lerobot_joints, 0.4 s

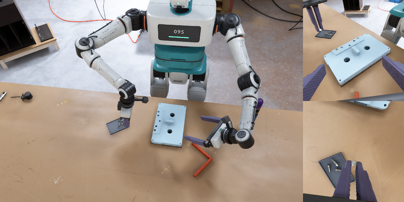R joints 93 41 -106 99 -97 80 -35, 487 -227 93, 6 -12 -99, 100 7 5, 11. L joints 64 22 -46 42 107 -108 80, 506 123 155, -43 -73 -53, -86 51 0, 128. Torso joints 351. Base. Camera 1151 72 1210, -59 -14 -80, -16 99 -5
{"right_j1.pos": 93.4, "right_j2.pos": 40.6, "right_j3.pos": -106.5, "right_j4.pos": 98.6, "right_j5.pos": -96.6, "right_j6.pos": 79.7, "right_j7.pos": -34.7, "right_grip.pos": 8, "left_j1.pos": 63.5, "left_j2.pos": 22.4, "left_j3.pos": -46.4, "left_j4.pos": 42.0, "left_j5.pos": 106.6, "left_j6.pos": -108.2, "left_j7.pos": 79.6, "left_grip.pos": 100, "t1.pos": 350.6, "forward.pos": 0.0, "left.pos": 0.0, "turn_left.pos": 0.0}

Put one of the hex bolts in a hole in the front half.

{"right_j1.pos": 88.3, "right_j2.pos": 39.8, "right_j3.pos": -99.0, "right_j4.pos": 91.0, "right_j5.pos": -86.9, "right_j6.pos": 70.6, "right_j7.pos": -42.1, "right_grip.pos": 0, "left_j1.pos": 63.4, "left_j2.pos": 22.2, "left_j3.pos": -46.5, "left_j4.pos": 41.4, "left_j5.pos": 106.4, "left_j6.pos": -108.1, "left_j7.pos": 79.0, "left_grip.pos": 100, "t1.pos": 354.3, "forward.pos": 0.0, "left.pos": -0.1, "turn_left.pos": 0.0}
